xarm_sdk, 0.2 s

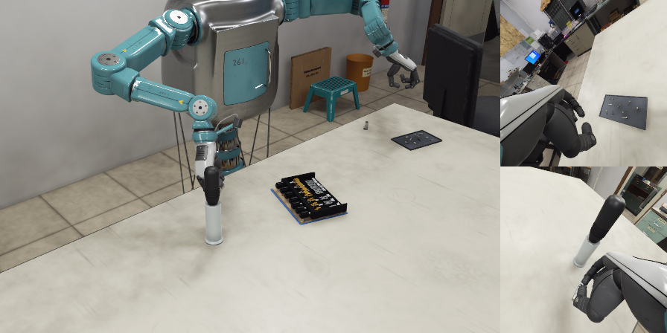R 495 -418 78, 11 31 -94, 45 -86 -24, 0, tips 18 38 106, 19 56 107, 7 45 63. L 502 398 161, 0 0 -100, -76 -64 0, 7, tips 18 -32 106, 18 -63 108, 7 -44 74. Base. Camera 1456 -1180 823, -65 59 -48, 67 74 0
right.set_servo_cartesian([494.8, -417.9, 78.1, -165.9, -13.5, 24.2])
right.set_gripper_position(0)
right.move_thumb(18.2, 38.2, 105.5)
right.move_index(18.8, 56.3, 107.3)
right.move_middle(6.7, 45.0, 62.7)
left.set_servo_cartesian([502.0, 397.9, 161.2, 179.8, -0.1, -49.9])
left.set_gripper_position(58)
left.move_thumb(18.1, -31.7, 105.8)
left.move_index(17.9, -62.8, 108.0)
left.move_middle(6.6, -43.7, 74.1)
base.move(0.0, 0.0, 0.0)

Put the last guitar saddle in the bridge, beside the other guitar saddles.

right.set_servo_cartesian([494.9, -418.7, 77.8, -165.8, -13.5, 24.2])
right.move_thumb(18.2, 41.4, 103.4)
right.move_index(19.6, 51.8, 104.8)
right.move_middle(6.8, 44.3, 63.2)
left.set_servo_cartesian([502.1, 397.1, 161.5, 179.8, -0.1, -49.8])
left.move_thumb(18.2, -31.4, 105.6)
left.move_index(18.0, -62.8, 108.0)
left.move_middle(6.6, -43.8, 73.6)
base.move(3.7, 36.7, 0.1)
